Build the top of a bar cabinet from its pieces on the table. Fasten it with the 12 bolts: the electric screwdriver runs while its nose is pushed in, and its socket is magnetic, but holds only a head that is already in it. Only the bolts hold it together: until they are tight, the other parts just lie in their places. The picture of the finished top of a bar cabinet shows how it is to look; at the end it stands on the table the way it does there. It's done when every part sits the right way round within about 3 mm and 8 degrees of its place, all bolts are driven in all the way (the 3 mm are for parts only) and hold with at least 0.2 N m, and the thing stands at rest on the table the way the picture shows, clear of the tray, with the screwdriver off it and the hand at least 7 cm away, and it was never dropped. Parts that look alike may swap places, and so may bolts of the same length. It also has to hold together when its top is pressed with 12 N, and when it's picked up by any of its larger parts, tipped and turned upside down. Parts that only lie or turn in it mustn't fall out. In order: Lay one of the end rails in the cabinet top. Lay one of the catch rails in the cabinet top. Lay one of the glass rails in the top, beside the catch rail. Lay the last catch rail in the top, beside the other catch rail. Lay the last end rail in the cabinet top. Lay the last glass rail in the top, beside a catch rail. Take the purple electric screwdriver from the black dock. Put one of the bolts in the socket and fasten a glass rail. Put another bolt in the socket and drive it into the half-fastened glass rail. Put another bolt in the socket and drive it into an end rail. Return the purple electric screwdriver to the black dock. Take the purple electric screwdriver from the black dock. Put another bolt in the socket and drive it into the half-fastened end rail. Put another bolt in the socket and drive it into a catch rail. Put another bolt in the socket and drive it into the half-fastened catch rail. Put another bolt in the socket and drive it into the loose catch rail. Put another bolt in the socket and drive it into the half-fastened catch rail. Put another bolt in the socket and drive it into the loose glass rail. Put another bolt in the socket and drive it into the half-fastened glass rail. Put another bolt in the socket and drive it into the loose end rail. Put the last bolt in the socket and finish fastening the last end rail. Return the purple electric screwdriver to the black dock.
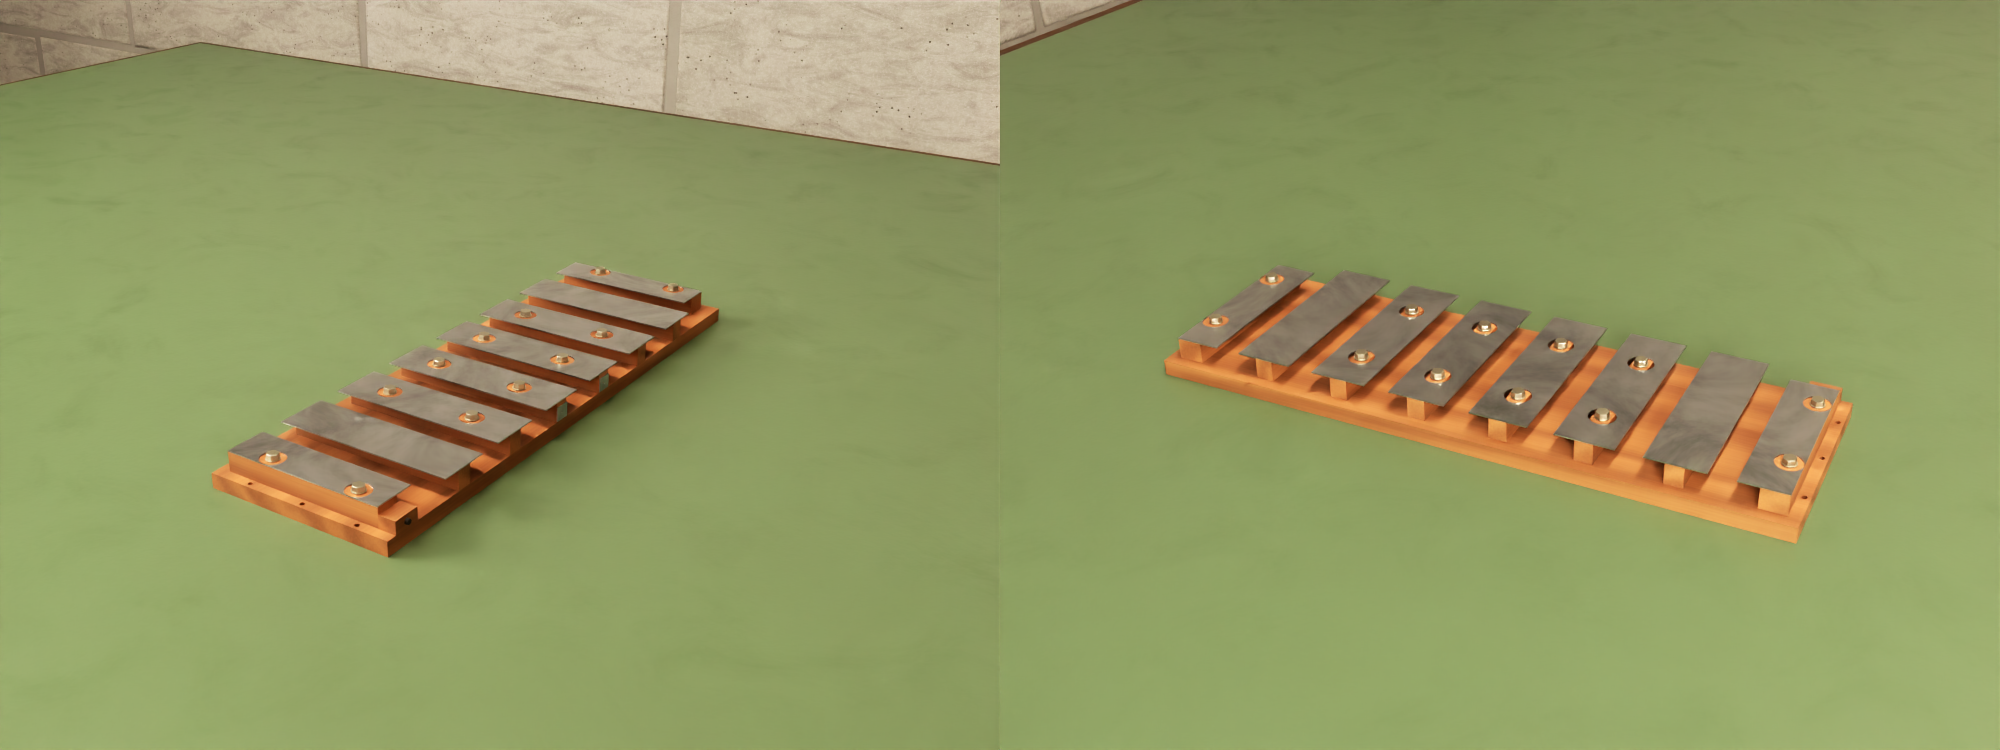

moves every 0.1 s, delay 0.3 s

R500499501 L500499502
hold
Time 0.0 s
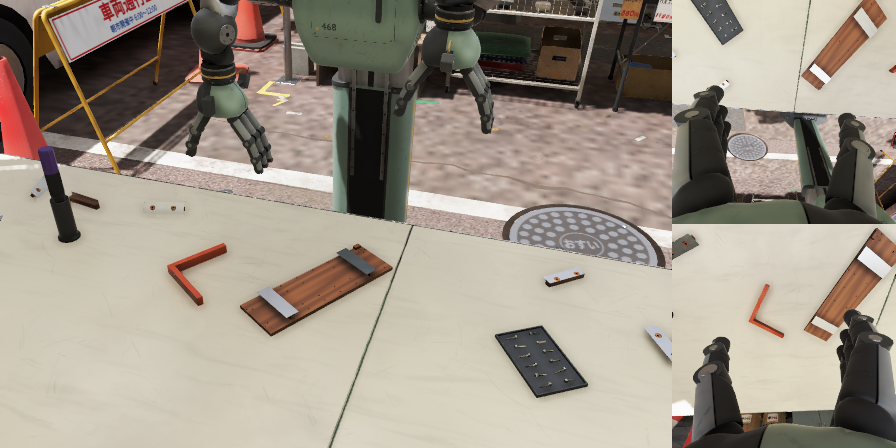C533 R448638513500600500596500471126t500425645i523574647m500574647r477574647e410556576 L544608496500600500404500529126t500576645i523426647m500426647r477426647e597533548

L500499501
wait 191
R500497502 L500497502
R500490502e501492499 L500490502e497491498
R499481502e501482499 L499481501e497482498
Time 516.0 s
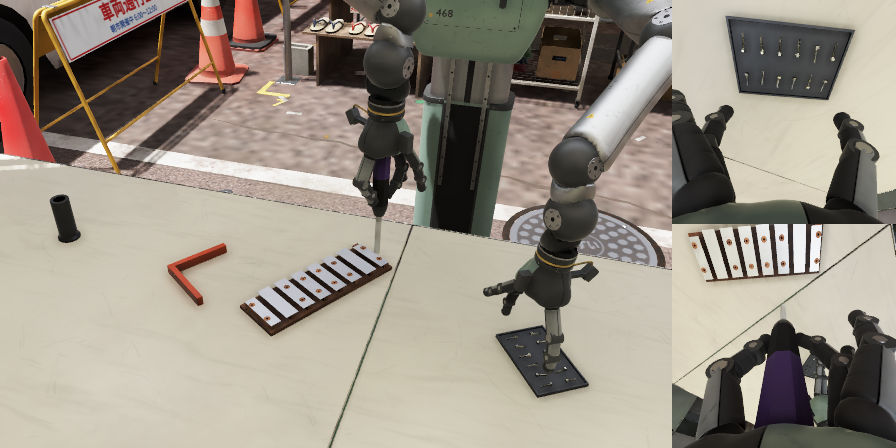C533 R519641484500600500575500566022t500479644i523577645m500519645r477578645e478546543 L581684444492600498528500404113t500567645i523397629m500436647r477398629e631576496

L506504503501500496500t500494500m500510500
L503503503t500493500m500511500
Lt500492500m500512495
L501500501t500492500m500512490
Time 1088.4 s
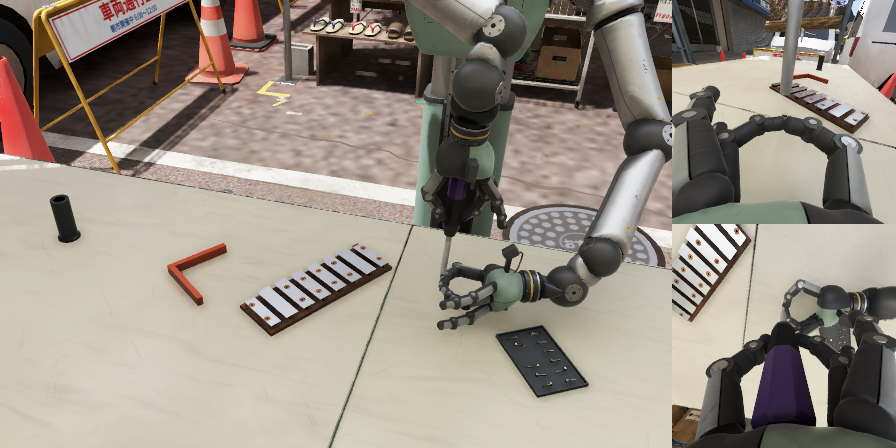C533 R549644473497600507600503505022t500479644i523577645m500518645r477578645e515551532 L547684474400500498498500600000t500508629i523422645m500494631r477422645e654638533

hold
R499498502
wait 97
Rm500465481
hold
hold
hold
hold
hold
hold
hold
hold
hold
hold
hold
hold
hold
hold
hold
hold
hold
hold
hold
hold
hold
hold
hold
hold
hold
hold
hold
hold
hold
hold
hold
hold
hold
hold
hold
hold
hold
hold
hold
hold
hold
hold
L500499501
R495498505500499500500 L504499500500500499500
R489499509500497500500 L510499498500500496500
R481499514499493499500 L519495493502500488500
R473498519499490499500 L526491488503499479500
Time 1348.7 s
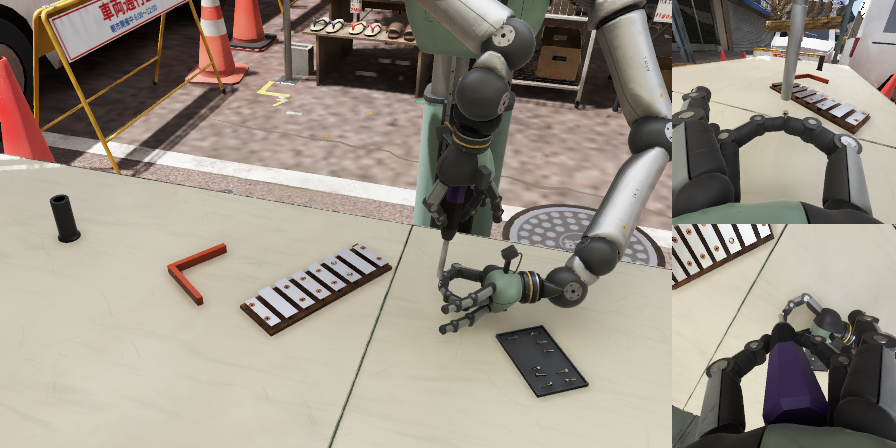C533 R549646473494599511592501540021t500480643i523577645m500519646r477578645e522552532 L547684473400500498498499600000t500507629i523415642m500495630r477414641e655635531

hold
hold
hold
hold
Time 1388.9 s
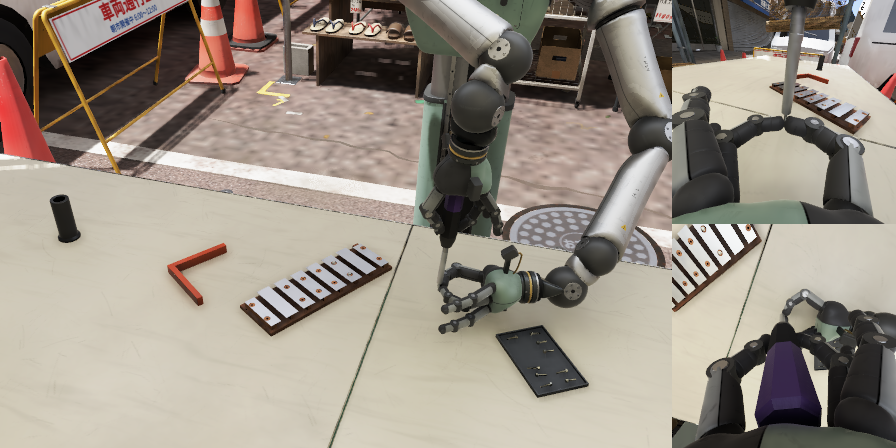C533 R548650473496599514597501523021t500480644i523577645m500519645r477578645e523557531 L547684473400500498498499600002t500511629i523414641m500491631r477415641e655635531

Li500493494r500495496
Li500495496r500492493
R496497502 L503499501r500496497
R493495502 L507499501498500499500i500496497r500496497
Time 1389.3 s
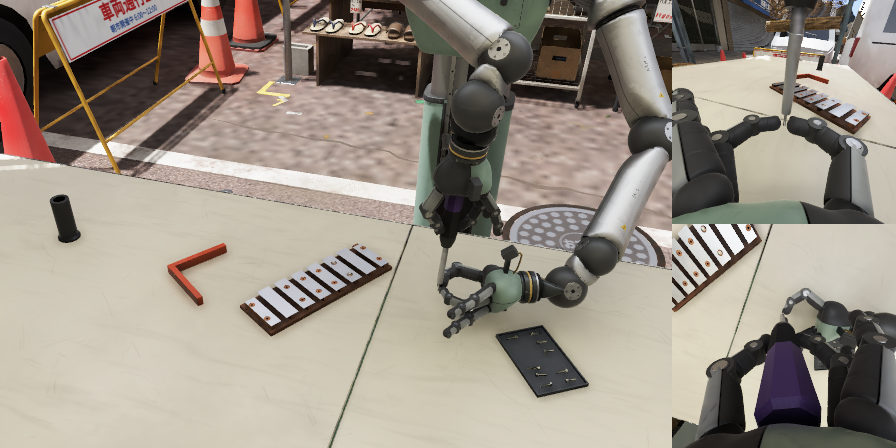C533 R548650473496599514597501523021t500480644i523577645m500519645r477578645e523557531 L547684473400500498498499600006t500512629i523400631m500489631r477403634e655635531

R487494505500499500500 L513498500492500497500i500498498
R482493511500497500500 L517496497485501493500
R479495520500495499500e466485504 L520496493475502489500
R478498529500492499500 L521498490466504485500
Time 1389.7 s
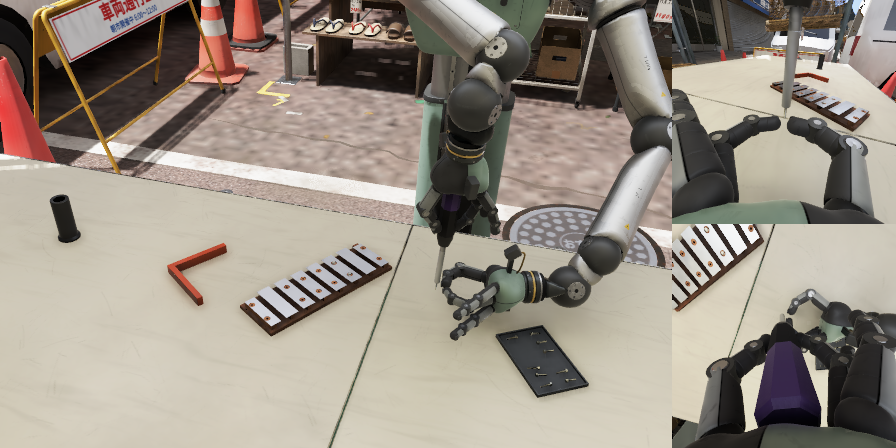C533 R546649474496599514597501524021t500480644i523577645m500519645r477578645e521555531 L550684473400502498498505600006t500512629i523398630m500489631r477398630e658634531

R478501537500489499500t500522491 L521499487459508481500r500498498
R480503541501487498500 L520498485456512479500
R481504543501485498500 L520498484455516478500
R481505543501485499500t500523490m500465480 L520499486456520478500
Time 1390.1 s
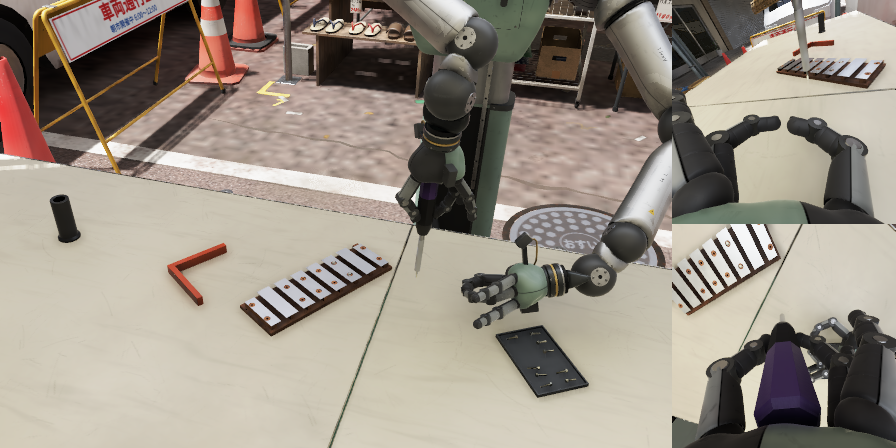C533 R536648485495599513594500535021t500480644i523577645m500519645r477578645e502548534 L559684469403523498510549586006t500512629i523398629m500489631r477399631e668623526

R481507543501486499500 L520499485457524478500
R481508541501487499500e472496513 L520499486459527477500e493461477
R484510534501490499500 L519498486462530477500
R489511525501492499500 L518498486465533478500
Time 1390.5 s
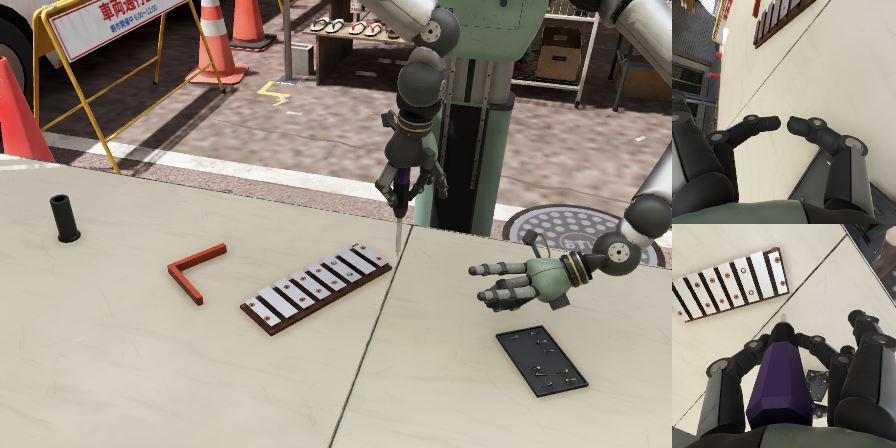C533 R529651500494599513585498553021t500479644i523577645m500518645r477578645e488546538 L567685462414550499546580539006t500512629i523398629m500489631r477399631e672611519

R493511515 L518500485468536478500
R497509507501498500500 L519500484470538477500
R499506502 L518499485474540477500e466467479
R499503502 L518499486478543477500
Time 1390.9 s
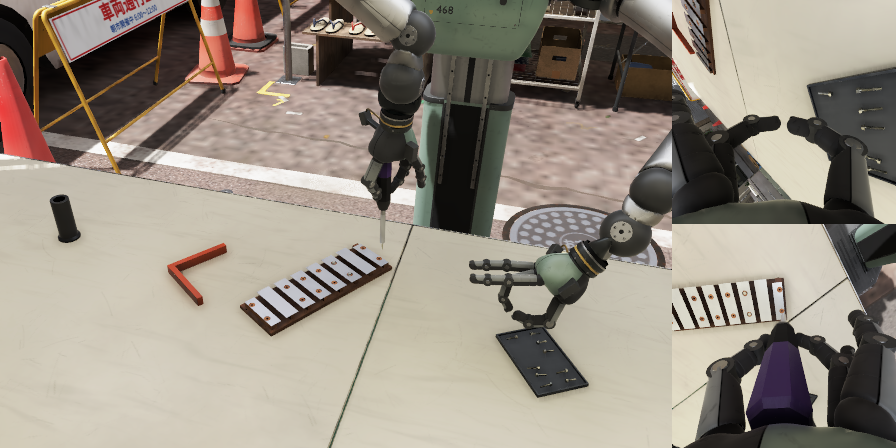C533 R522657514494599513576496565021t500479644i523577645m500518645r477578645e477546543 L578685455438579499572556459006t500512629i523398629m500489631r477399631e667592508

R499502502 L517498485481545477500
R499501502 L516500486485546477500
R499500501 L516501486489546477500e447487490
R499500500e501500499 L516502487492543479500e451500494
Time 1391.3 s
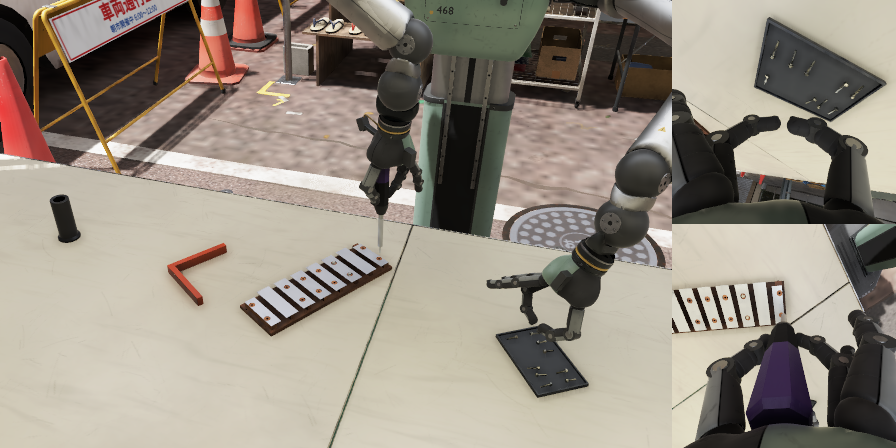C533 R522659514493599514576496565021t500479644i523577645m500518645r477578645e477548542 L587686448468595499539512409006t500512629i523398629m500489631r477399631e653578500

L513504490496536482500e457510498
L509505493499528486500e461514500
L506509498500517491500
Rm500465481 L501506500500508496500
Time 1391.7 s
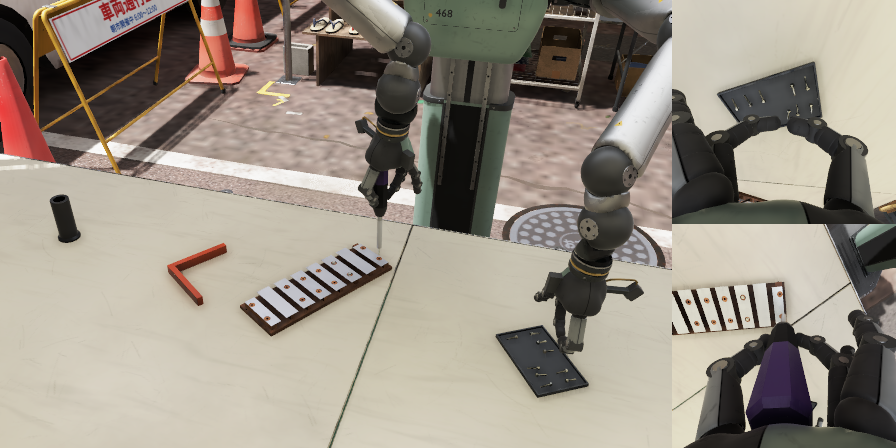C533 R522659514493599514576496565021t500479644i523577645m500518645r477578645e477549543 L595686442495600498482497402006t500512629i523398629m500489631r477399631e638575497

L500504502e489511502
hold
L500500502500500500500
hold
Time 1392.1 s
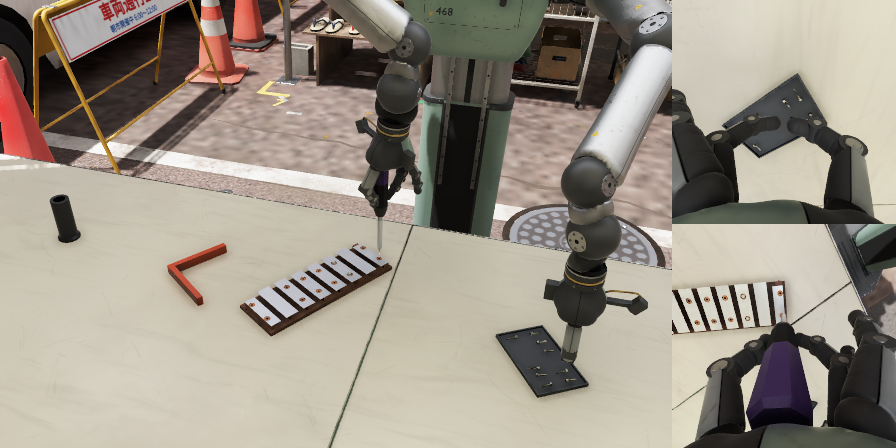C533 R522660514493599514576496565021t500479644i523577645m500518645r477578645e477548542 L597690440506600498461500408006t500512629i523398629m500489631r477399631e628579497

hold
hold
hold
hold
hold
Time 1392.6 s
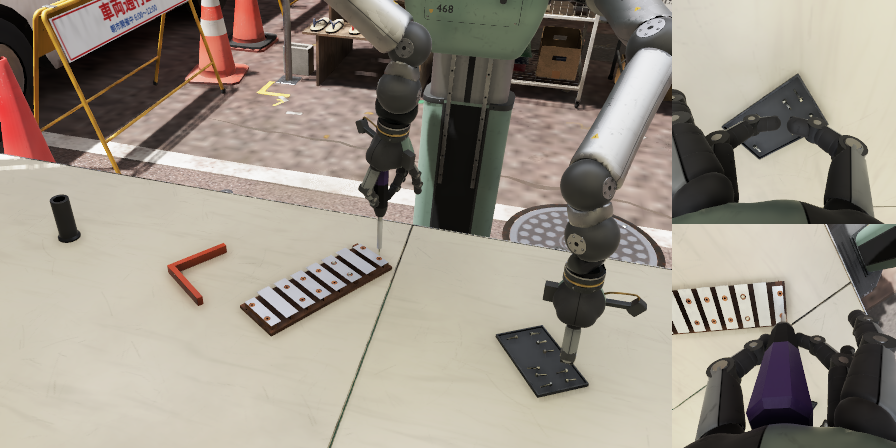C533 R522660514493599514576496565021t500479644i523577645m500518645r477578645e477548542 L597690440506600498461501408006t500512629i523398629m500489631r477399631e627580497

hold
hold
hold
Rm500466481
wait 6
Rt500524489
hold
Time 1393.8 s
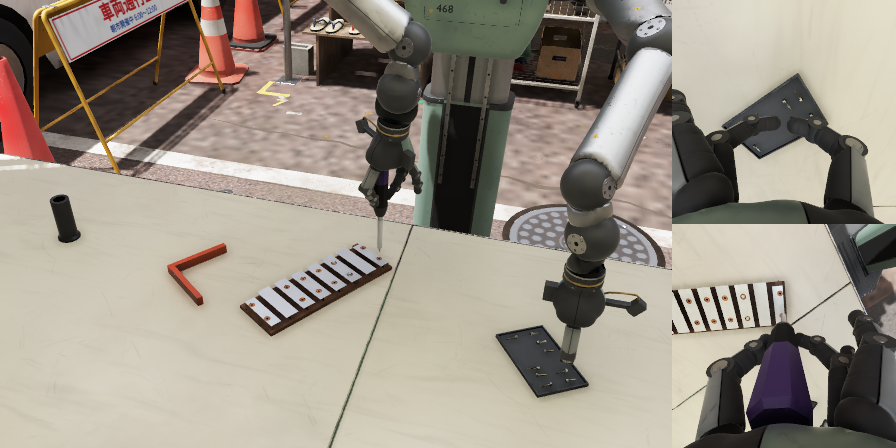C533 R522660514493599514576496565021t500479644i523577645m500518645r477578645e477548542 L597690440506600498461500408006t500512629i523398629m500489631r477399631e627580497

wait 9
Rm500466482
hold
hold
hold
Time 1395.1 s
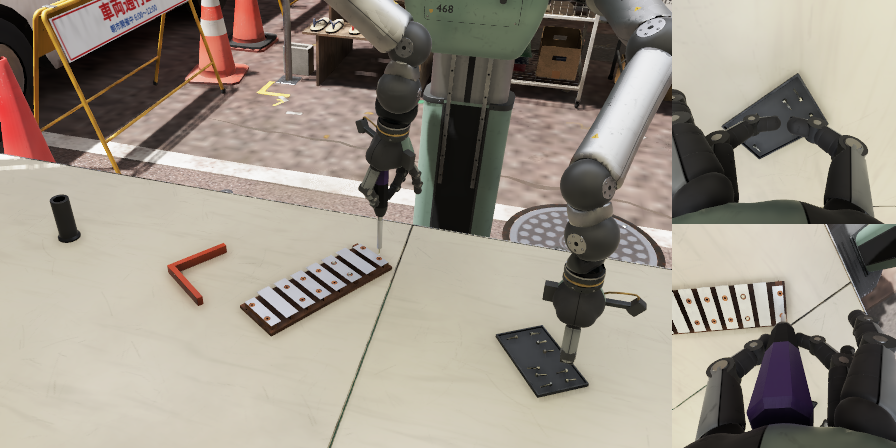C533 R522660514493599514576496565021t500479644i523577645m500518645r477578645e477548542 L597690440506600498461500408006t500512629i523398629m500489631r477399631e627580497

hold
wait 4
R501498501
R501498500499500500500
R501499500
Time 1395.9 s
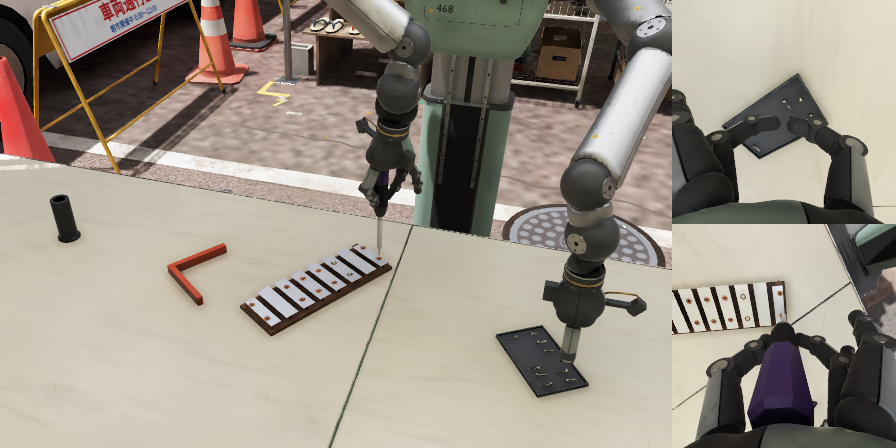C533 R522660514493599514576496565021t500479644i523577645m500518645r477578645e477548542 L597690440506600498461500408006t500512629i523398629m500489631r477399631e627580497

R501499500
R501498500
hold
hold
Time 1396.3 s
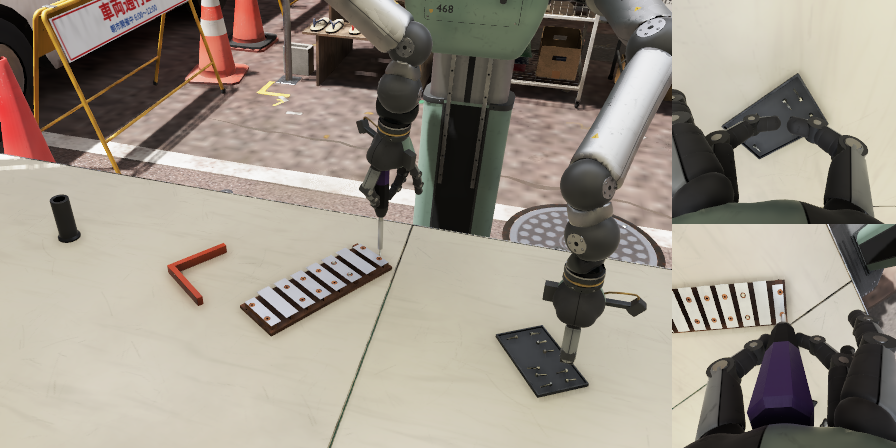C533 R522660513493599513576496565021t500479644i523577645m500518645r477578645e477548542 L597690440506600498461500408006t500512629i523398629m500489631r477399631e627580497

hold
hold
hold
hold
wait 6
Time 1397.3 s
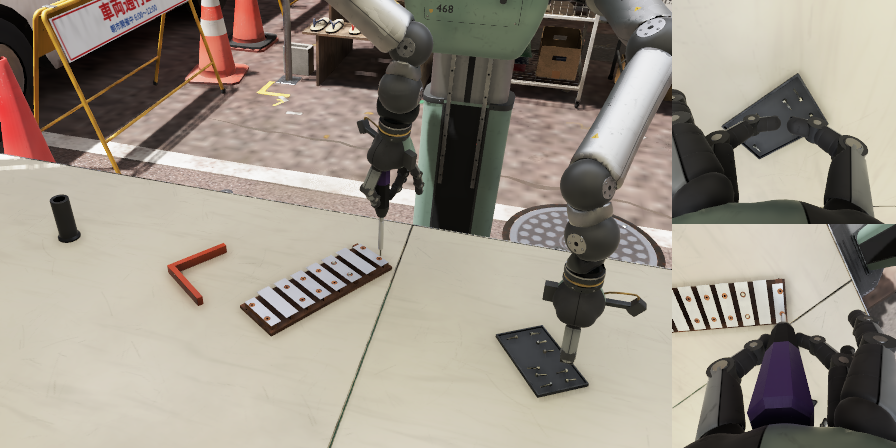C533 R522660513493599513576496565021t500479644i523577645m500518645r477578645e478548542 L597690440506600498461500408006t500512629i523398629m500489631r477399631e627580497

hold
hold
hold
hold
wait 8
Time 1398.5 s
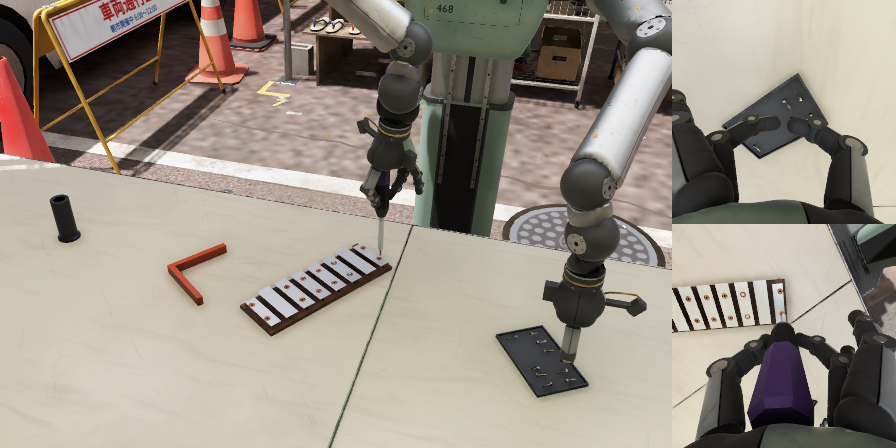C533 R522660513493599513576496565021t500479644i523577645m500518645r477578645e478548542 L597690440506600498461500408006t500512629i523398629m500489631r477399631e627580497

R500499501
R499500500
R499501499
R499501500
R500501501
R500501501
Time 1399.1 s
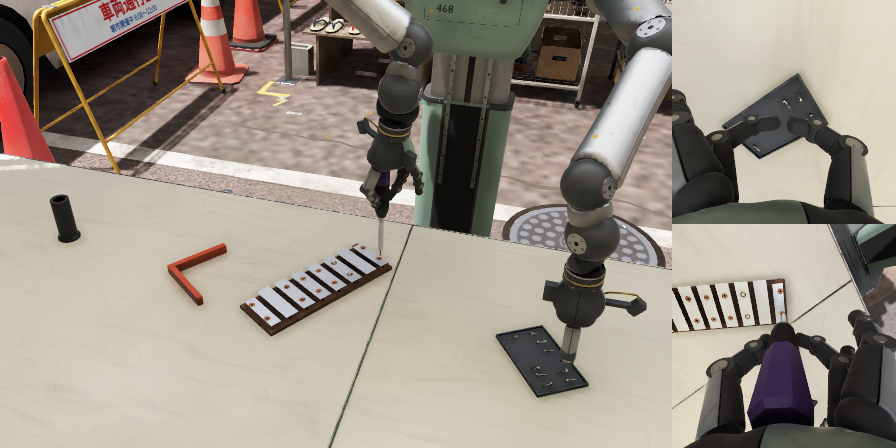C533 R522660513493599513576496565021t500479644i523577645m500518645r477578645e478548542 L597690440506600498461500408006t500512629i523398629m500489631r477399631e627580497

R500501501
R500501501m500467483
hold
R500500501
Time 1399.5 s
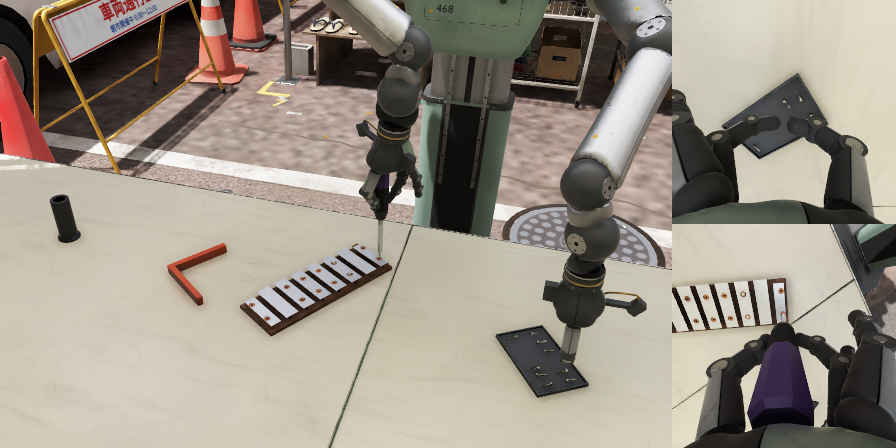C533 R522661513493599513576496565021t500479644i523577645m500518645r477578645e478549541 L597690440506600498461500408006t500512629i523398629m500489631r477399631e627580497

R500501501
R500503502
R500503502
R500502501
